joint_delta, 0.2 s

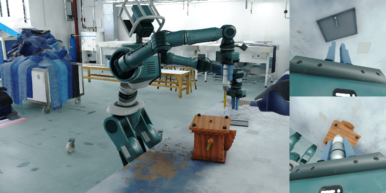R joints 118 26 -111 59 -63 94 -20, 579 -206 368, 3 3 -100, 77 -64 0, 31. L joints 75 32 -80 70 -103 87 104, 566 208 110, 0 0 -100, 92 -40 0, 14. Torso joints 390. Base. Camera 816 -1626 623, -41 88 -24, 91 42 -2

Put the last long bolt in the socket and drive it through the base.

R500500500500500501500469 L484515509483491489632497 B500500500
